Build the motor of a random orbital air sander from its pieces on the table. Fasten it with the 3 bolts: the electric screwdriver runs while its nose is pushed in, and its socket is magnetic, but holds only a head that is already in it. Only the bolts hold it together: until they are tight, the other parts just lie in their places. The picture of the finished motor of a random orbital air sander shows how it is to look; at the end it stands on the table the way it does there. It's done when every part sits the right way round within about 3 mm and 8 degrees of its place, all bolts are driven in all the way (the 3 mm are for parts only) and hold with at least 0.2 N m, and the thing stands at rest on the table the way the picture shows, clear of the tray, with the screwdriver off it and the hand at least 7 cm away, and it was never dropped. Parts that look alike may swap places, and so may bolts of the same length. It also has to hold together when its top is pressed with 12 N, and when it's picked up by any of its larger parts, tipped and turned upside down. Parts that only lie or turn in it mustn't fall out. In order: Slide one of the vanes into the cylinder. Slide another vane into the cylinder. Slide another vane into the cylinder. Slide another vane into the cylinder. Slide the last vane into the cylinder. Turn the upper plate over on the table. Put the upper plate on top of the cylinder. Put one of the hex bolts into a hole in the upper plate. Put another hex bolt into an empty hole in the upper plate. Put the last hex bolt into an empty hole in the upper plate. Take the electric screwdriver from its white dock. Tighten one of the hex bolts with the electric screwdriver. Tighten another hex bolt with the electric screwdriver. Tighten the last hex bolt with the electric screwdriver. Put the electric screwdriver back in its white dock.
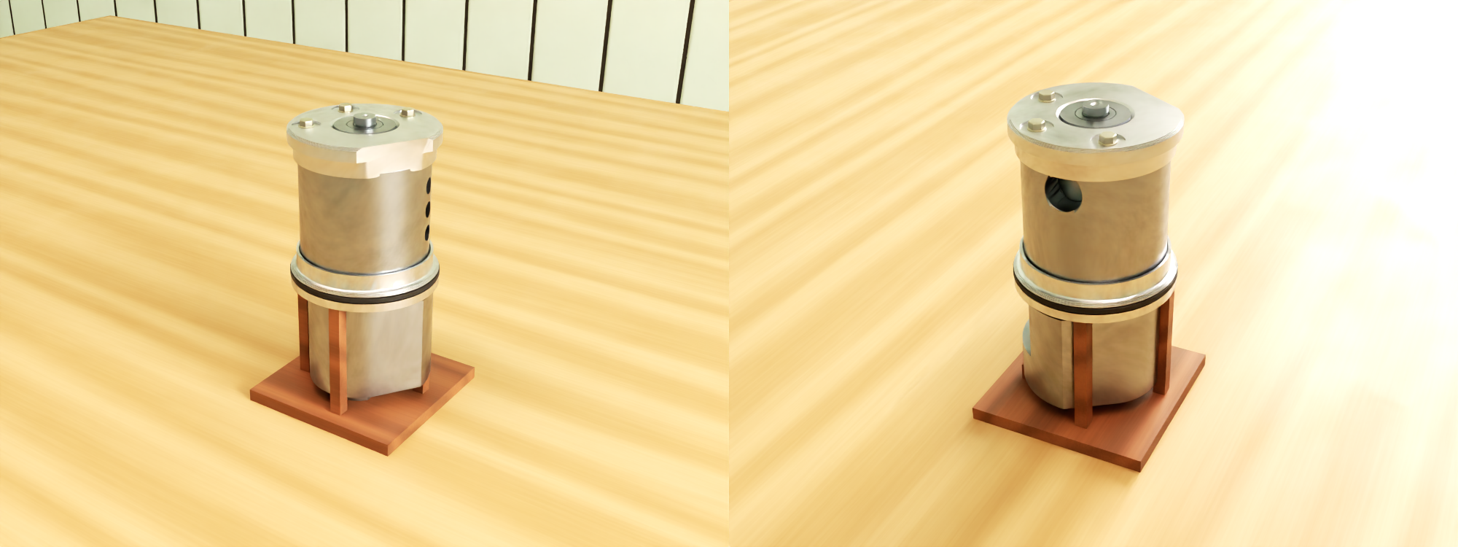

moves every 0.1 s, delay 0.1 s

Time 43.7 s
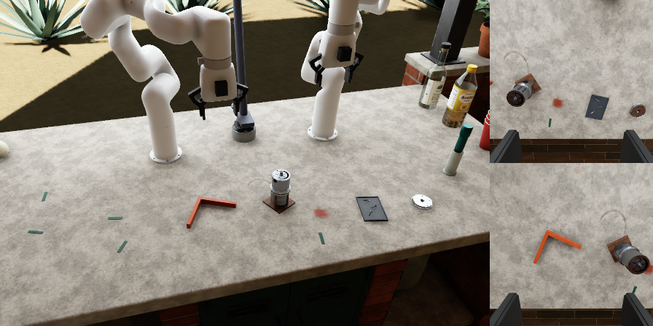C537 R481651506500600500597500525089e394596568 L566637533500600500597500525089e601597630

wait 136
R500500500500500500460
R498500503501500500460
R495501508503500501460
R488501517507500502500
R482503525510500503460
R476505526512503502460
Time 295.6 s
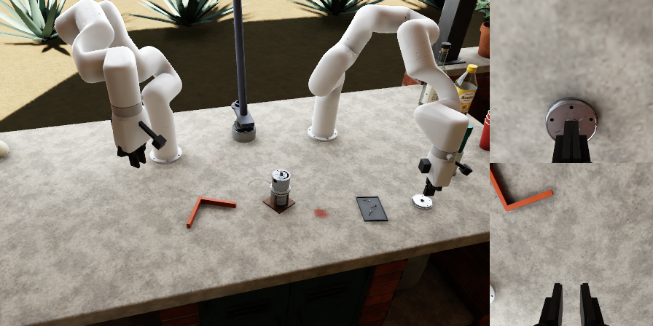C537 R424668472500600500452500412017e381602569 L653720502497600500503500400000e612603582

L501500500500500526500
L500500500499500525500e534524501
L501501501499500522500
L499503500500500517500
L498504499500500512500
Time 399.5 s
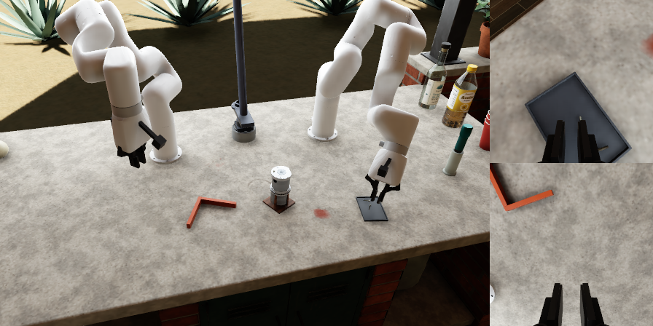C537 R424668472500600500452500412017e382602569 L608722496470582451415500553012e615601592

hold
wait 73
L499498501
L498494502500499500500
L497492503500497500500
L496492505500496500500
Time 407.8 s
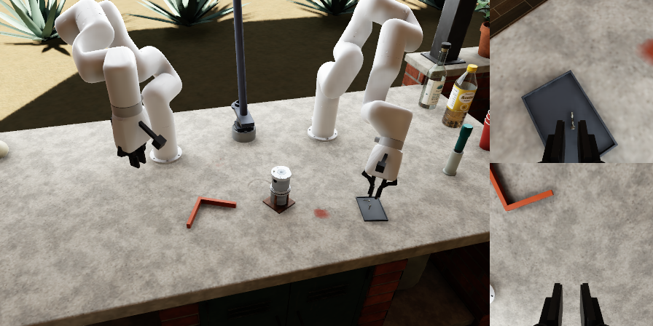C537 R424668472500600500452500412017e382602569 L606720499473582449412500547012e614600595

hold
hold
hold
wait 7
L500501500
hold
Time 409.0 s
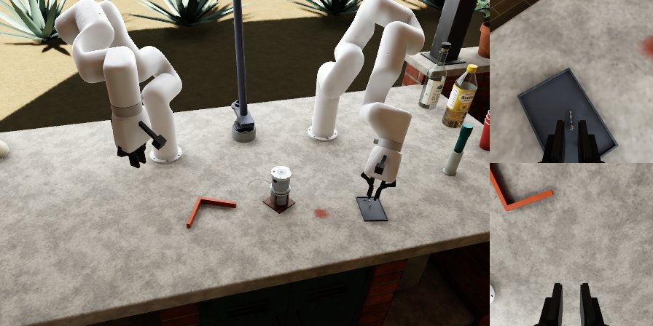C537 R424668472500600500452500412017e382602569 L606722499473582449412500547012e615601595

hold
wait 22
L499500498500499500500
L498501496500497500500
L497502495500497500500
L497502496500497500500
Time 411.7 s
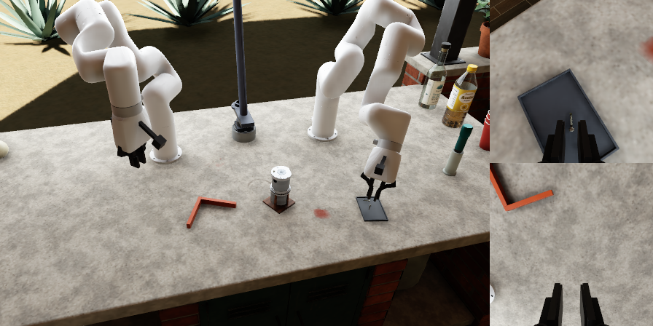C537 R424668472500600500452500412017e382602569 L606722498474582449411500546012e617602594

L498502495500497500500
L497503496500497500500
L498504496499497500500
L499505497500497500500
L499504497
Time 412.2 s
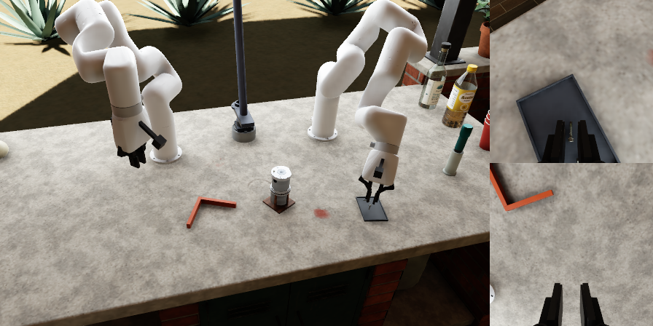C537 R424668472500600500452500412017e382602569 L604724496477582447409500540012e623606591

L499504498
L500505501
L500504500
hold
L500502500
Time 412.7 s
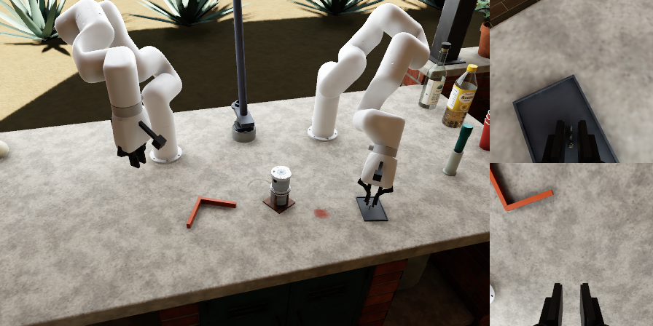C537 R424668472500600500452500412017e382602569 L604726495477582447408500540012e625608590

hold
L500502501
hold
L499501500
L500501499
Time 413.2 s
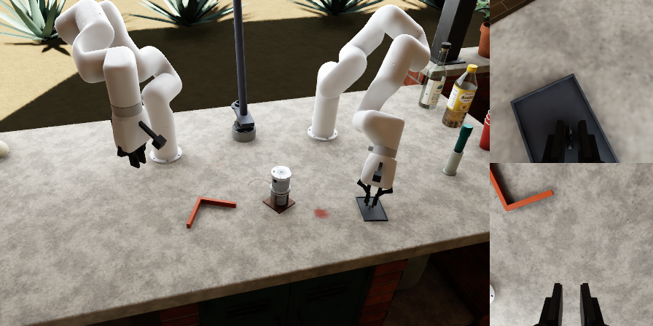C537 R424668472500600500452500412017e382602569 L604726495477582447408500539012e626610590

hold
L500500500
hold
hold
L500500500
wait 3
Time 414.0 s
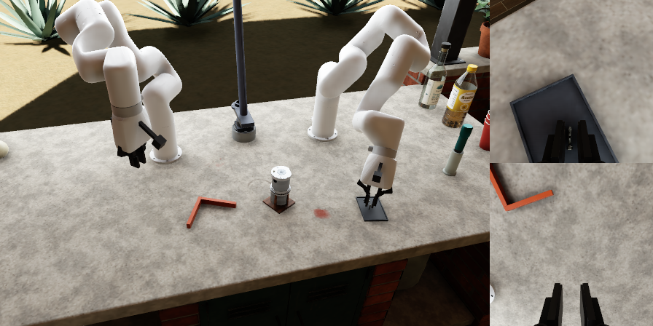C537 R424668472500600500452500412017e382602569 L604727495477582447408500540012e626610590

L500500500500500500488
hold
hold
hold
hold
hold
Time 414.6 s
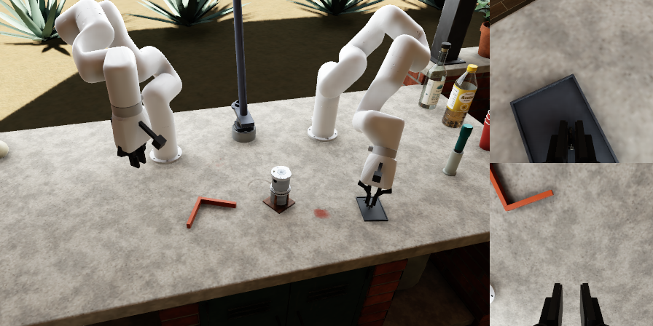C537 R424668472500600500452500412017e382602569 L604727495477582447408500540006e626610590

hold
L501498500
L501496500
L501493500
L500490501
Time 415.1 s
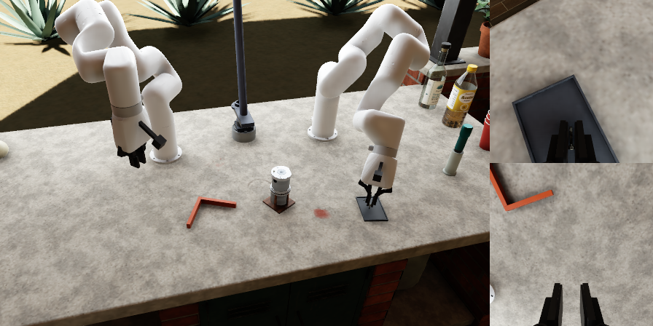C537 R424668472500600500452500412017e382602569 L604725495477582447408500540006e625609590

L500491501
hold
hold
hold
hold
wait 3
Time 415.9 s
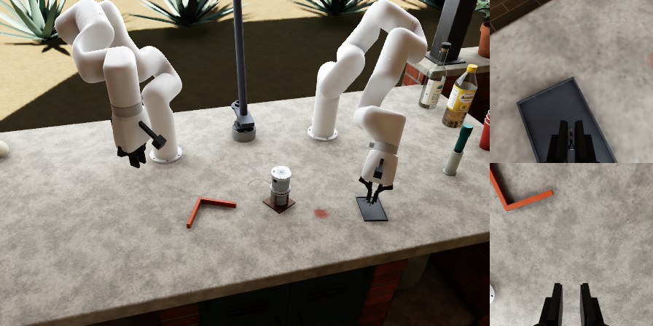C537 R424668472500600500452500412017e382602569 L604723495477582447408500540006e621605591

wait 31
L499497500
L499492500500501500500
L496486500501504499500
L492481501502508499500
L485475500503514498500
L481473500505519497500
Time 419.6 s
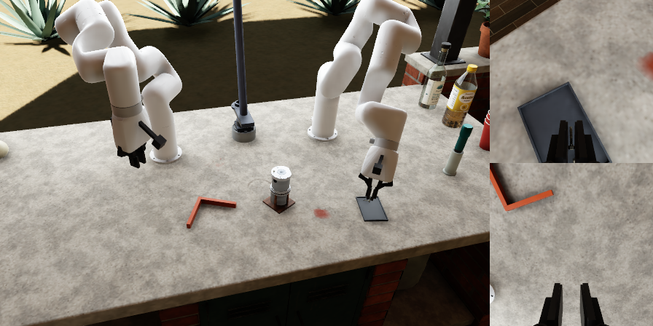C537 R424668472500600500452500412017e382602569 L602718495475583449410501544006e609598593

L476473500506522497500
L474475503507523496500
L473477504506524495500
L472476504506525495500
L474477506506524495500
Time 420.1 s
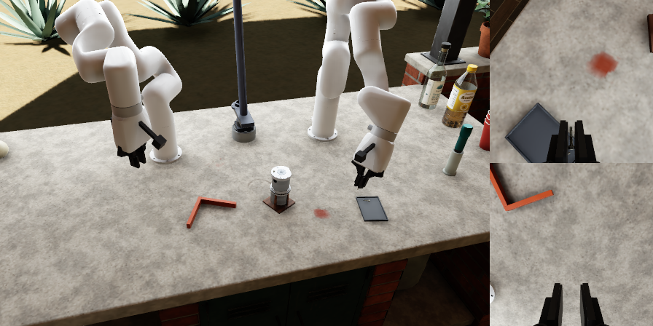C537 R424668472500600500452500412017e382602569 L590705496467589468433501574006e583592596

L475476506505524494500
L474476505504524494500
L472475504503525494500
L472477504503525493500
L473480503502524492500e489501503
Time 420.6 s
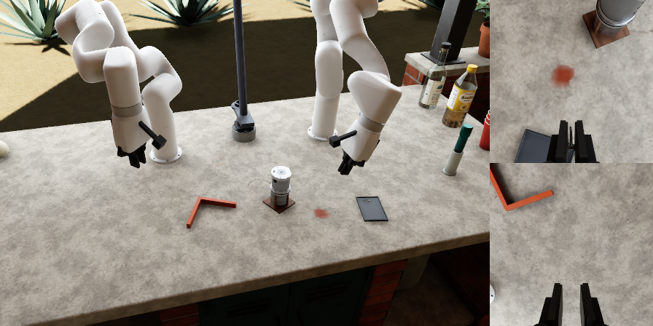C537 R424668472500600500452500412017e382602569 L576692498468594490470500595006e569592598

L472485503502523491500
L469490504501523491500
L468493505500523490500e488502504
L470495505499522489500
L470495504498523489500
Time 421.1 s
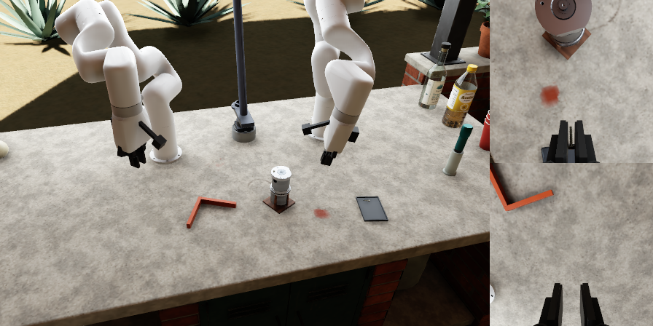C537 R424668472500600500452500412017e382602569 L562686500482598503511499599006e564593600

L472497503497523489500
L472496502496522490500e485504509
L471496504496522490500
L471496504494522490500
L474497502494521490500
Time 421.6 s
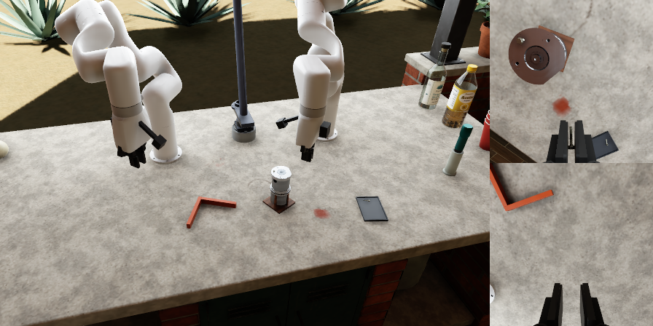C537 R424668472500600500452500412017e382602569 L545683502504600499553498585006e555595606

L473497502493522491500e488504516
L474497502492522492500
L476498502492521493500
L479501502493519494500
L482504502494516496500e495503513
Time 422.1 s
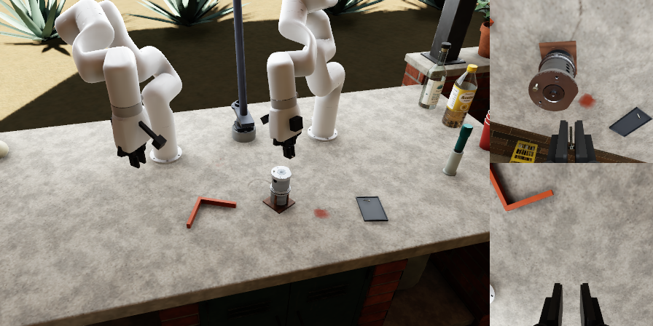C537 R424668472500600500452500412017e382602569 L533682503515597484579498562006e551597613

L488508501495511497500
L493509500497506499500
L497509500499503500500
L499506500
hold
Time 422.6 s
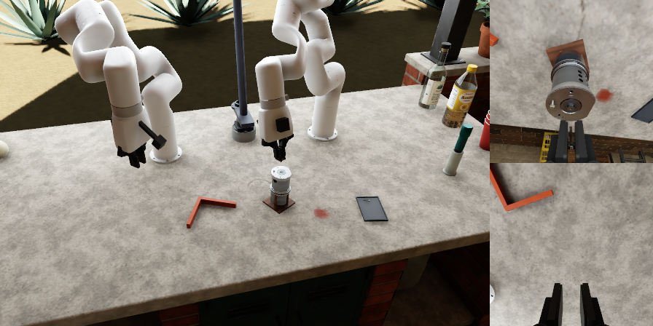C537 R424668472500600500452500412017e382602569 L527685503516595474588498547006e550598616

L500501500
hold
hold
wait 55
L499503503498500499500
L497507507497500498500
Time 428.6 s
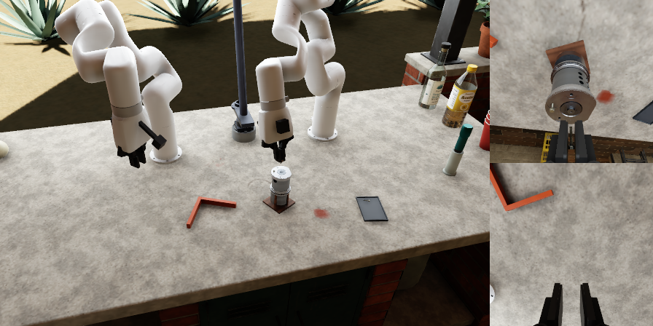C537 R424668472500600500452500412017e382602569 L527686504516595473588498547006e549598616

L495511511496500498500
L495511511496500498500
L496511509
L498509505
L501507502
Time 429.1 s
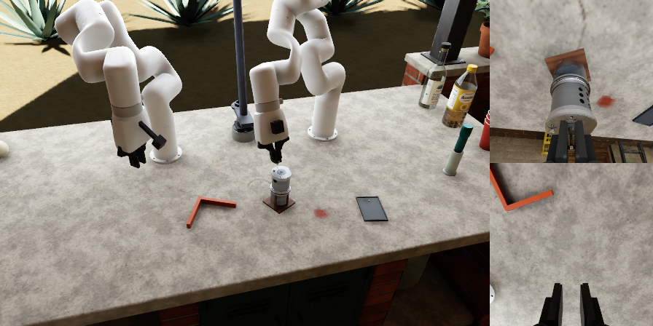C537 R424668472500600500452500412017e382602569 L525691508519593469589497546006e547600621

L499504500501500501500
L499502499
L500502499
L500502500
L501502499
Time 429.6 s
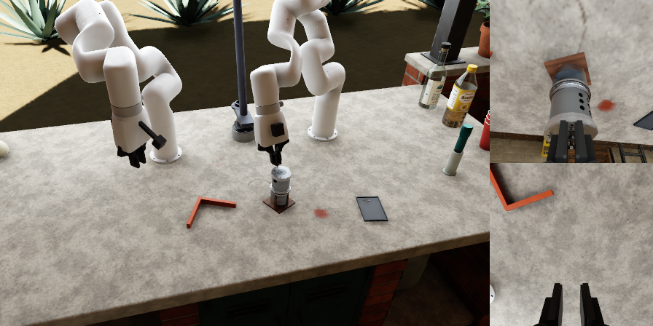C537 R424668472500600500452500412017e382602569 L524693508518594470589498546006e547600620

hold
L500501499
L500500499499500500500
L500500499498500499500
L500501500496500498500
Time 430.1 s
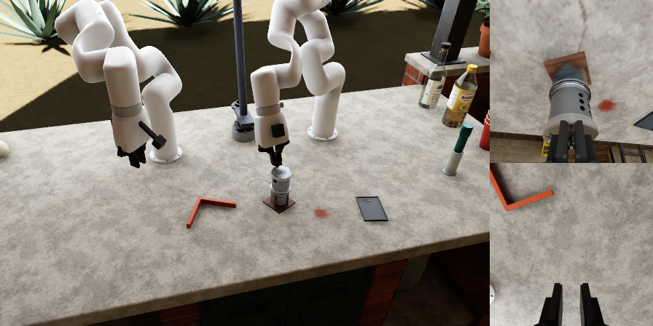C537 R424668472500600500452500412017e382602569 L525694508519593468588498547006e547600620

L499502501492500496500
L499502501489501494500e482516523
L498502502488501493500
L499503502487500493500
L499504503486500493500
